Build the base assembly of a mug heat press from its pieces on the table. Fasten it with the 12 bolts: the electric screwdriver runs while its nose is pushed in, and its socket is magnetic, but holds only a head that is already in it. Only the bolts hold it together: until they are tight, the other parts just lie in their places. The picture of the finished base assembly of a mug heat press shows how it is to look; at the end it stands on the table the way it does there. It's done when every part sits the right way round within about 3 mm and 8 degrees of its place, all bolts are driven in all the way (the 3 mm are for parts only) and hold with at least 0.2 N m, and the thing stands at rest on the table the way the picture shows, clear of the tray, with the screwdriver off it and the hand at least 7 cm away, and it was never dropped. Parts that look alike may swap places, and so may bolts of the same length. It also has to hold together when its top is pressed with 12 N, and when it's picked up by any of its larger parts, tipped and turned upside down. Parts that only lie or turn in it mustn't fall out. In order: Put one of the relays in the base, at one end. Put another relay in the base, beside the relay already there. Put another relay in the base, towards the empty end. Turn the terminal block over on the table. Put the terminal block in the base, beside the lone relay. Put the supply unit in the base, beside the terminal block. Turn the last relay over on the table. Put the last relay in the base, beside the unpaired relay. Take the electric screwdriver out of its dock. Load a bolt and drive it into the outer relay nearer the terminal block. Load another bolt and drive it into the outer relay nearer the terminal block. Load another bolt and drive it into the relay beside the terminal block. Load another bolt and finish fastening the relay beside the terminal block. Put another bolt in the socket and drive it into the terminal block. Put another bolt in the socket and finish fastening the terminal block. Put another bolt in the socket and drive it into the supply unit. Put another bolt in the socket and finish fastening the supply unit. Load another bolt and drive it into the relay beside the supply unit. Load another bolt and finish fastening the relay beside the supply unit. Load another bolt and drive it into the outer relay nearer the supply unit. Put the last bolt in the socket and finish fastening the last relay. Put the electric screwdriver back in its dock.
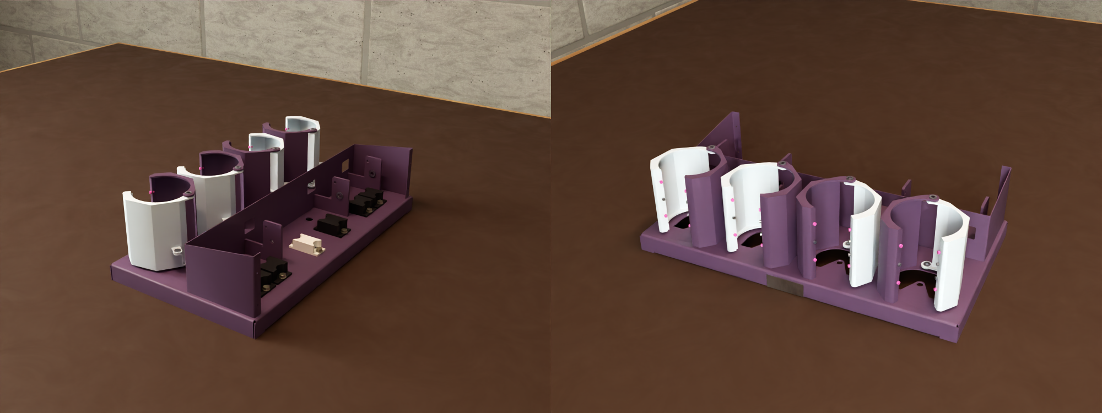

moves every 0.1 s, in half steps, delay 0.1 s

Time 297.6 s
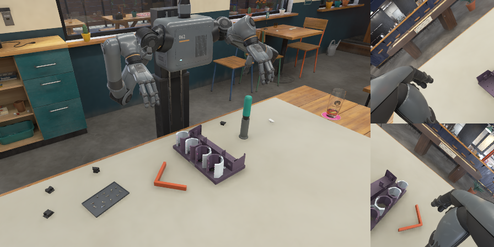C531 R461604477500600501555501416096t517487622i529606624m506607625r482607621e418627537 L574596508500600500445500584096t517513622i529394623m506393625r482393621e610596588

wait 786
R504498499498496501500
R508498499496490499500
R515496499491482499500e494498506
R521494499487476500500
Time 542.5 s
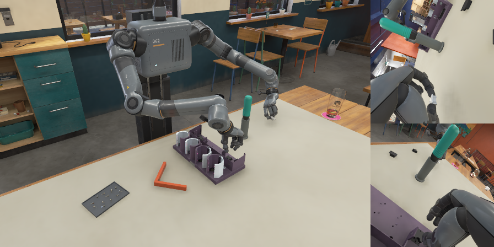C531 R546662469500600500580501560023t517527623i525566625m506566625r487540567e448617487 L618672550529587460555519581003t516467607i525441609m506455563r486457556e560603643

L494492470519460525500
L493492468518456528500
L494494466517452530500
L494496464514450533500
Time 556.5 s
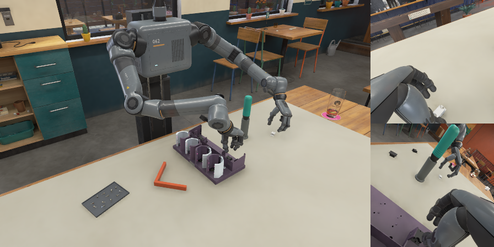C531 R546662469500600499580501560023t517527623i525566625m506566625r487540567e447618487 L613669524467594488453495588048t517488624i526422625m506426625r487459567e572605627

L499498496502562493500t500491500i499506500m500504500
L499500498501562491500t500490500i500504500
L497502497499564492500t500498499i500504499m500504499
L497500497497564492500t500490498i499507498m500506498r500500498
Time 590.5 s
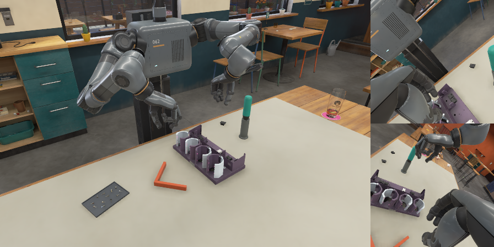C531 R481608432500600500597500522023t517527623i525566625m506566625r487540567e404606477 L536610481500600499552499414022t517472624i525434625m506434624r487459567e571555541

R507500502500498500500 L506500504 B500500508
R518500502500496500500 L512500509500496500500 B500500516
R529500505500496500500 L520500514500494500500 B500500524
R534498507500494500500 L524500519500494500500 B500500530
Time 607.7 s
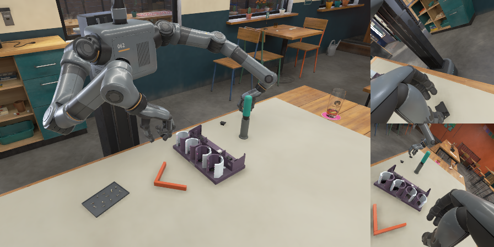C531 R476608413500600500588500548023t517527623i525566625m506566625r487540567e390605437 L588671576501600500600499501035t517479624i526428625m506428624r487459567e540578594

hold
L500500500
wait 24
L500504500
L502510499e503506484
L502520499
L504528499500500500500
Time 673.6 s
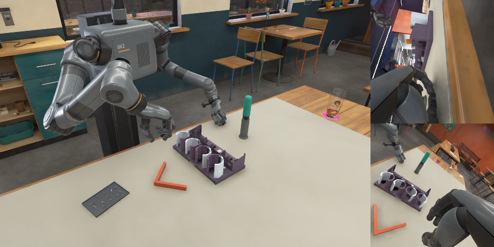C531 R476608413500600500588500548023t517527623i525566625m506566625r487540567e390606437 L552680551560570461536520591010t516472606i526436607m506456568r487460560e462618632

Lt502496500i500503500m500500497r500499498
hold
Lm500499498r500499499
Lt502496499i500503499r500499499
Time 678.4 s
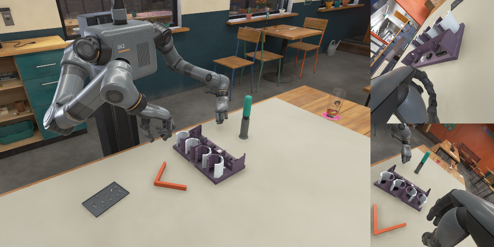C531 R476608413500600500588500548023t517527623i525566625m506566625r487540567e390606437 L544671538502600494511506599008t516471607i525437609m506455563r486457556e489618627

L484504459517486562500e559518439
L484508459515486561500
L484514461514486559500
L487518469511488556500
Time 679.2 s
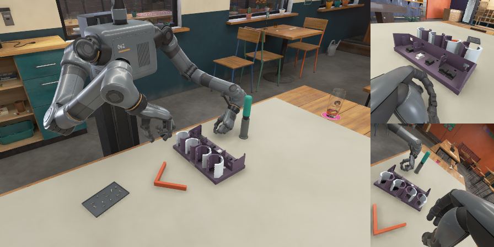C531 R476608413500600500588500548023t517527623i525566625m506566625r487540567e390606437 L535676525432573505496489599008t516471607i525437609m506455563r486457556e505623605

L502512499
L504508501499500496500i500504498
L506504500500500494500
L508504499499500492500t500496499
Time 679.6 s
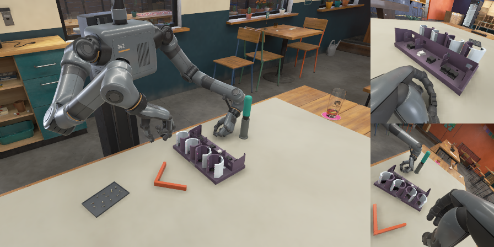C531 R476608413500600500588500548023t517527623i525566625m506566625r487540567e390606437 L536679525429570504495489599008t516471607i525437609m506455563r486457556e505624603

L510504499498500488500
L509502501497500486500
L509502501497500484500
L506504500498500482500
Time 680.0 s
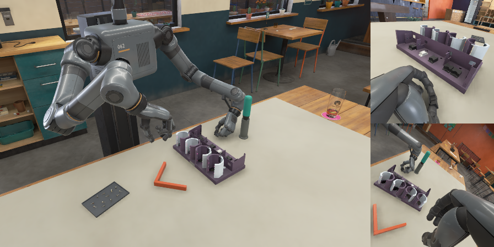C531 R476608413500600500588500548023t517527623i525566625m506566625r487540567e390606437 L538680524435576504494490599008t516471607i525437608m506455563r486457556e505624604

L506504500498500482500
L506504500497500484500
L506506500497500484500
L504504499498500482500
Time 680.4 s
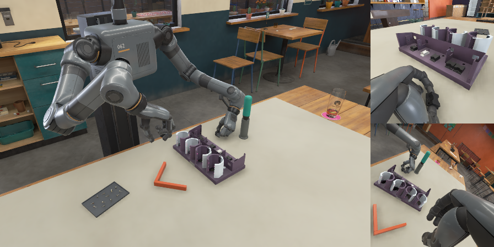C531 R476608413500600500588500548023t517527623i525566625m506566625r487540567e390606437 L540681524445584502493493600008t516471607i525437608m506455563r486457556e503624607

L502504499499500484500
L502504499498500488500
L502502499497500492500
L502502499499500496500
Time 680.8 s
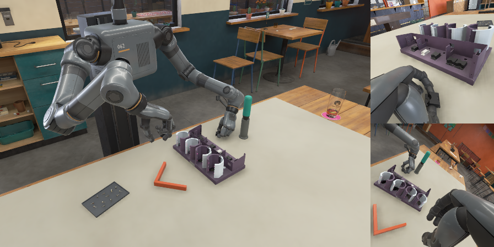C531 R476608413500600500588500548023t517527623i525566625m506566625r487540567e390606437 L541682524455589501492496600008t516470607i525437608m506455563r486457556e501624609

hold
hold
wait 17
Lt499496499
hold
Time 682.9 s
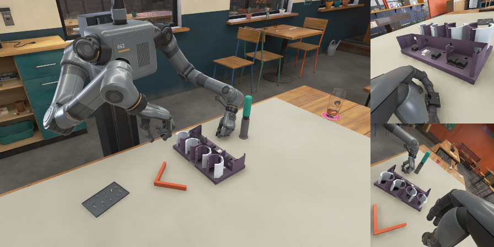C531 R476608413500600500588500548023t517527623i525566625m506566625r487540567e390606437 L541682524457590500492496600008t516470607i525437608m506455563r486457556e500624609

hold
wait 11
Lt500497500i500503499
Lt500499500i500501500
Lt500501500i500499500
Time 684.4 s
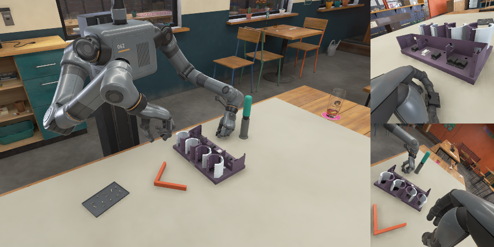C531 R476608413500600500588500548023t517527623i525566625m506566625r487540567e390606437 L541682524457590500492496600007t516470607i525437608m506455563r486457556e500624609

Li500499500
Lt500502500i500498499
hold
Li500499500
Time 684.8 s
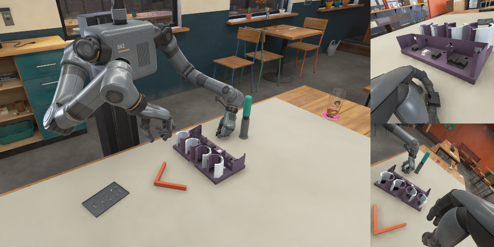C531 R476608413500600500588500548023t517527623i525566625m506566625r487540567e390606437 L541682524457590500492496600010t516471606i526435608m506455563r486457556e500624609

Lt499504501i500498501
Lt499505501i500498500
Lt499505501
Lt499505501i500499500
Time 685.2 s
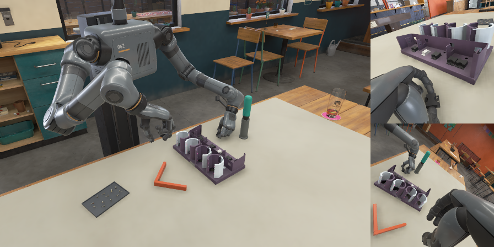C531 R476608413500600500588500548023t517527623i525566625m506566625r487540567e390606437 L541682524457590500492496600014t516474607i526433608m506455563r486457556e500624609

Lt500506501i500497501m500501505r500502504
Lt501506501m500500506r500501505
Lt501506501m500500506r500501505
Lt502504501i500499500m500500506r500501506
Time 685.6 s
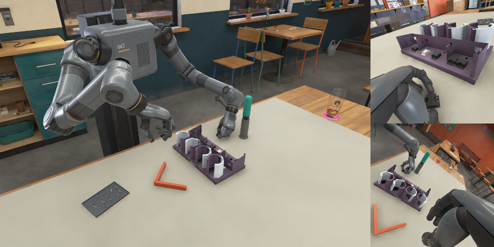C531 R476608413500600500588500548023t517527623i525566625m506566625r487540567e390606437 L541682524457590500492496600019t516479607i526430609m506455568r487458560e500624609

L498498501m500501505r500501505
L498492501t501501500m500501504r500501504
L500478500t500498500r500500502
L502464499t500497500
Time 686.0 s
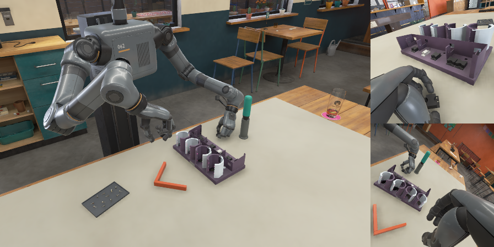C531 R476608413500600500588500548023t517527623i525566625m506566625r487540567e390606437 L541681524457590500492496600022t518482608i526430609m506456574r487460566e500624610

L501454502r500500501
L500450500t500498500
L500458500
L500468500
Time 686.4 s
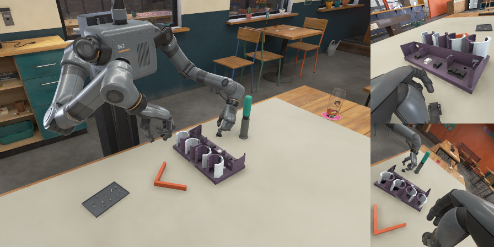C531 R476608413500600500588500548023t517527623i525566625m506566625r487540567e390606437 L541671524457590500492496600019t518479608i526430609m506456574r487460567e501622612

L500482500
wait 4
Li500499502m500500501
Lt499503505i500493508m500499508
Lt499515514i501481515m500491529
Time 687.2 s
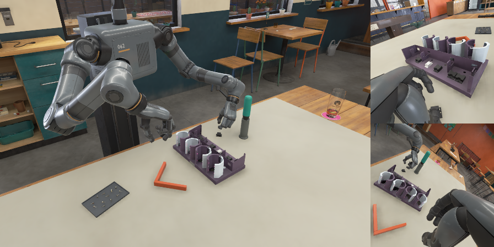C531 R476608413500600500588500548023t517527623i525566625m506566625r487540567e390606437 L541668524457590500492496600019t518478608i526430609m506456575r487460567e502622613

Lt499526515i502471513m500464545
Lt500529508i502476506m500440539
Lt500521501m500453521
Li501494499m500472504
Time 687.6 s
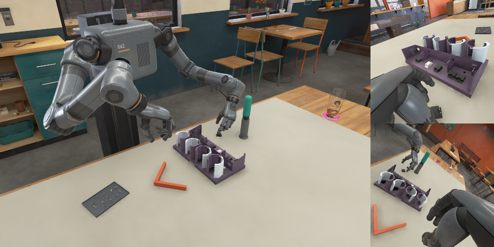C531 R476608413500600500588500548023t517527623i525566625m506566625r487540567e390606437 L541668524457590500492496600072t516502623i528400625m506425621r487460567e502622613

Li500496499m500488500
hold
Li500499500
hold
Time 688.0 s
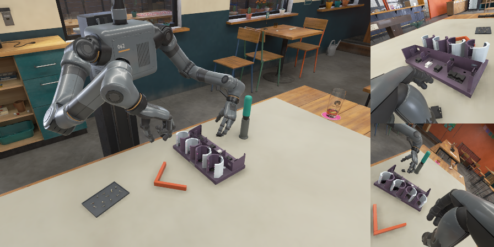C531 R476608413500600500588500548023t517527623i525566625m506566625r487540567e390606437 L541668524457590500492496600096t516512622i529395624m506395625r487460567e502622613

hold
hold
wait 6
L500498500t500492502i500502501m500502500
L500490500499494498500t500486502i499508501m500507500
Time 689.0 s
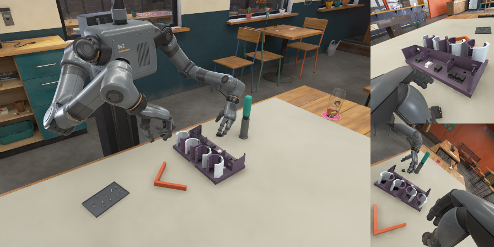C531 R476608413500600500588500548023t517527623i525566625m506566625r487540567e390606437 L541668524457590500492496600096t516512622i529395624m506394625r487460567e502622613

L500478500501488496500t500483502i499512501m500511500
L498458501501476491500t500488500i499512500m500511500
L496440501502466487500t500490500i499510500m500511500
L495424504503456484500t500490500i499511500m500511500e458502532
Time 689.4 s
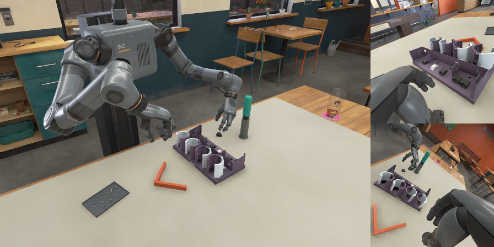C531 R476609413500600500588500548023t517527623i525566625m506566625r487540567e390606437 L541661524461592495479496598071t517495624i528408625m506405625r487460567e499621616

L496416501505448483500t500486500i499511500m500512500
L496434499507444483500t500487500i499510500m500512500
L496462499511444482500t500490500i499511500m500512500
L496500499511444483500t500499500i500505500m500512500
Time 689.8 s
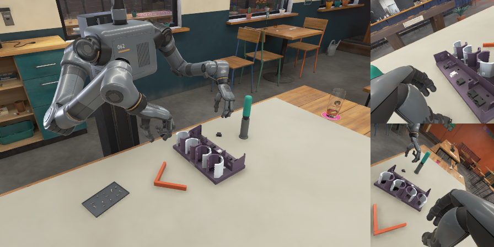C531 R476608413500600500588500548023t517527623i525566625m506566625r487540567e390606437 L541646524478597487442498582044t517481624i526421625m506420625r487460567e490622622

L496536499514444485500t500498500i499506500m500506500
L495568498516444486500t500499499i500502499m500501499
L495588498517444488500t501492498i500506499m500502499r500500499
L494588496516452490500t501486497i499508499m500506498r500500497
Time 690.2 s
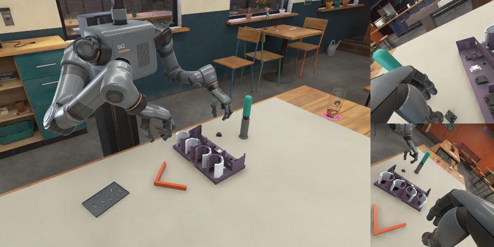C531 R476608413500600500588500548023t517527623i525566625m506566625r487540567e390606437 L541655524493599491413499550033t517478624i526428625m506427625r487460567e480627618

L496576495514460493500t501487497i499507499
L497556497511470496500t500505501i500498500m500500501r500500501
L497536499508480497500
L500518500m500497501
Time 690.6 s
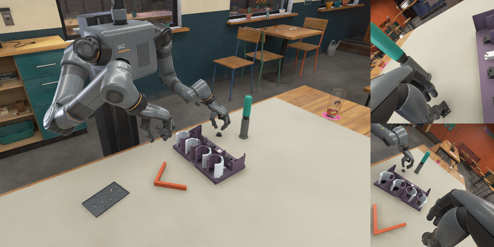C531 R476608413500600500588500548023t517527623i525566625m506566625r487540567e390606437 L540669524499600499403500524021t517470622i525433624m506432624r487460565e473633609

L500508500502498499500i500498501
hold
hold
hold
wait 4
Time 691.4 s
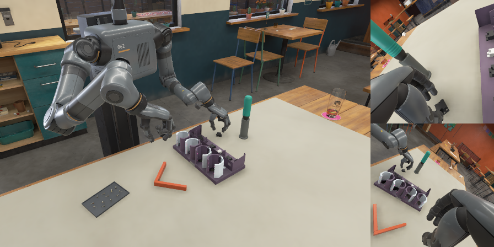C531 R476608413500600500588500548023t517527623i525566625m506566625r487540567e390606437 L540671524500600500402500522031t517477623i526429625m506430624r487460567e472633607

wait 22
L500506500
L502516499
L503526497
L503530497
L501526497
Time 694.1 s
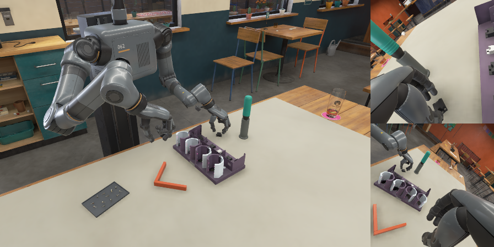C531 R476608413500600500588500548023t517527623i525566625m506566625r487540567e390606437 L541674523500600500402500522031t517477623i526429625m506430624r487460567e472634607

L500520500
L500512500
hold
hold
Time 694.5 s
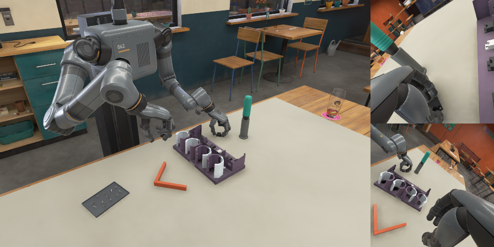C531 R476608413500600500588500548023t517527623i525566625m506566625r487540567e390606437 L541678523500600500402500522031t517477623i526430625m506430624r487460567e472634607

Lt500498500i500504500m500502500
Li500502500m500501500
Lt500494499i500504499m500503499r500500499
Lt501489498i500506499m500504499r500500497
L499508503t501488498m500504499
Lr500500497
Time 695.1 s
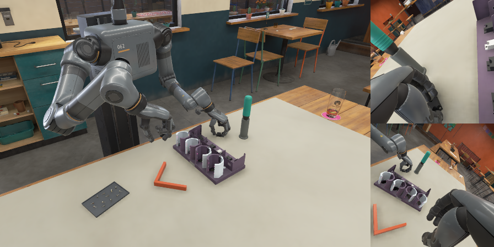C531 R476608413500600500588500548023t517527623i525566625m506566625r487540567e390606437 L541678523500600500402500522027t517476623i525433624m506433624r487460565e472634607

L503508501t501492498i500503499m500503499r500500497
Lt500495499i500503499
Lt500494499r500500497
Lr500500497
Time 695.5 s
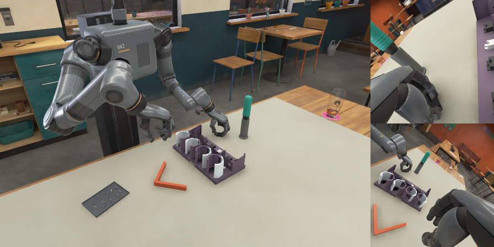C531 R476608413500600500588500548023t517527623i525566625m506566625r487540567e390606437 L541678523500600499403500522017t517469622i525436624m506435623r487460562e472634607

Lm500503500
Li500504500r500499497
hold
Lt501494498m500503499
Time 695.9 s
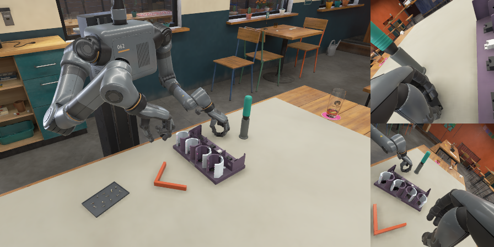C531 R476608413500600500588500548023t517527623i525566625m506566625r487540567e390606437 L541678523500600500402500522016t517468622i525436624m506436624r487459558e472634607

Lt501493498i500504499m500503499r500499499
hold
Lr500499499
Lm500503499
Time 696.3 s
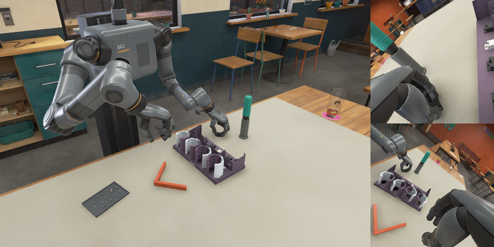C531 R476608413500600500588500548023t517527623i525566625m506566625r487540567e390606437 L541678523500600499402501522015t517468622i525437624m506436624r486458556e472634607

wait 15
Lm500504499
hold
hold
hold
hold
L501506502
hold
L501504502t502492498
L501502502
hold
L501500502
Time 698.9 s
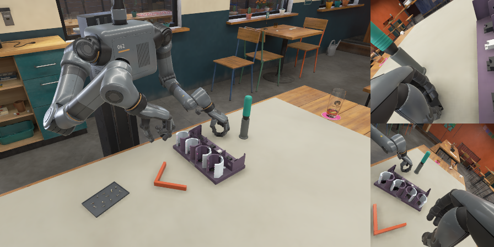C531 R476608413500600500588500548023t517527623i525566625m506566625r487540567e390606437 L541678523500600500402500522015t517468622i525437624m506437624r486457556e472634607

L501498502
L501492502m500504498
L502486499
L505480490
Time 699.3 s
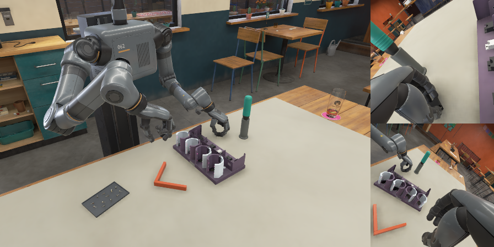C531 R476608413500600500588500548023t517527623i525566625m506566625r487540567e390606437 L541677523500600500402500522015t518468622i525437624m506437624r486457556e472634607

L510472475500498500500
L519468457500496500500
L526468440500494500500
L532470423500488500500
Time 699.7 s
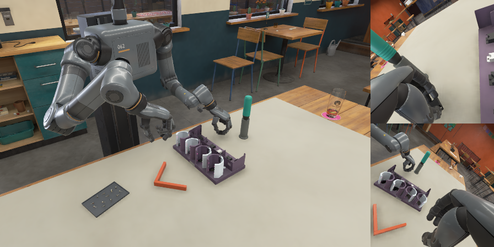C531 R476608413500600500588500548023t517527623i525566625m506566625r487540567e390606437 L544672518500600500402500521015t518468622i525437624m506437624r486457556e475635601

L537474413500484500500e551504404
L536480409500480500500t501492498e568490409
L535482412500476500500e574480415
L529484414500472500500e575470417
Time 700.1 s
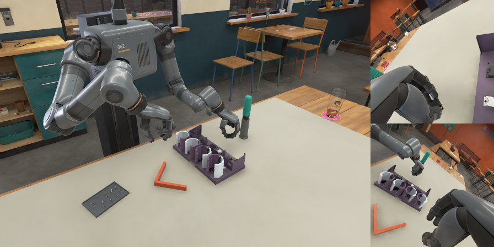C531 R476608413500600500588500548023t517527623i525566625m506566625r487540567e390606437 L552666497500600500400500507015t518468622i525437624m506437624r486457556e491634577

L524486416500470500500e567464413
L516488418499466498500e552458412
L507488423499464498500e531456407
L495492430500462500500
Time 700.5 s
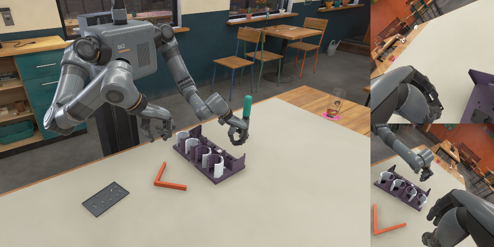C531 R476608413500600500588500548023t517527623i525566625m506566625r487540567e390606437 L556663479500600500402500482015t518468623i525437624m506437624r486457556e502626557

L483496434500462500500
L475500445500464500500t500492498
L471504459499468498500e488466436
L476506474499476498500
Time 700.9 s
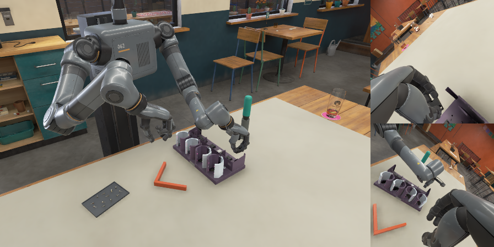C531 R476608413500600500588500548023t517527623i525566625m506566625r487540567e390606437 L553662467500600501409500459015t518468623i525437624m506437624r486457556e500619541

L483506487500484500500e498482477
L490506495498490501500m500505498
Lt502492498
hold
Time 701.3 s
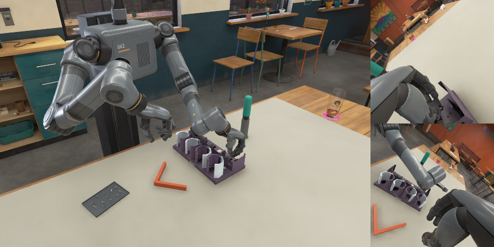C531 R476608413500600500588500548023t517527623i525566625m506566625r487540567e390606437 L549664463501600500416501446015t517468623i525437624m506436624r486457556e499615535

hold
hold
Lt501492498
hold
hold
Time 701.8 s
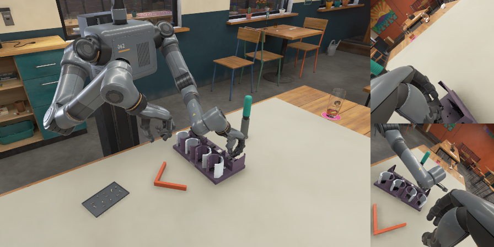C531 R476608413500600500588500548023t517527623i525566625m506566625r487540567e390606437 L549664463500600500416500446015t517468623i525437624m506437624r486457556e499615535

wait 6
Li500503500
hold
hold
Lt500492498i500505499m500504499
hold
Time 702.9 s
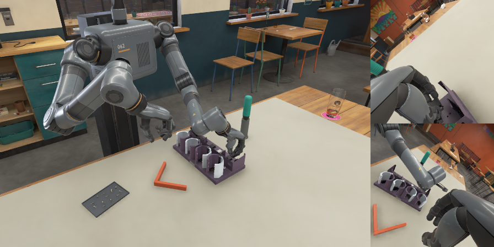C531 R476608413500600500588500548023t517527623i525566625m506566625r487540567e390606437 L549664463500600500416500446015t517468623i525437625m506436624r486457556e499615535

Lm500505499
Lt502491498
Lm500505498
hold
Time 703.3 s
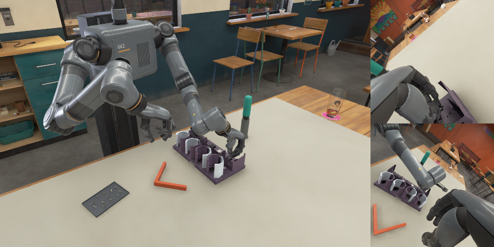C531 R476608413500600500588500548023t517527623i525566625m506566625r487540567e390606437 L549664463500600500416500446014t516468623i525438625m506437625r486457556e499615535

hold
hold
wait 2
L499506498500502500500
L499514498500504500500e508500504
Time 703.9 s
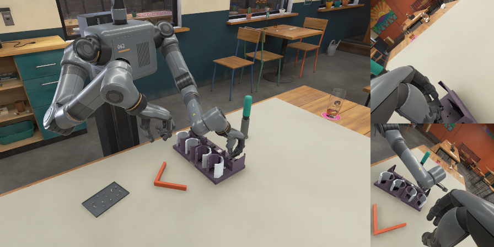C531 R476608413500600500588500548023t517527623i525566625m506566625r487540567e390606437 L549664463500600500416500446014t517468623i525437625m506437624r486457556e499615535

L499524498500506500500
L500532500500506500500e506500506
L498532501
L500524500
